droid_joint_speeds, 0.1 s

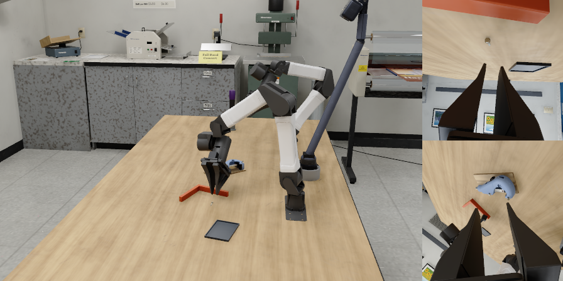R joints 21 -40 119 67 72 -96, 265 -212 211, 40 47 -79, -71 -38 -59, 33. L joints 19 9 118 59 137 90, 344 302 45, 17 71 -68, -94 33 11, 17. Camera 153 1757 693, 13 -95 -30, -99 -14 0

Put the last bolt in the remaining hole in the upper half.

[0.00, 0.00, 0.00, 0.00, 0.00, 0.00, 0.55, 0.02, 0.00, 0.08, -0.12, 0.12, 0.36, 0.78]
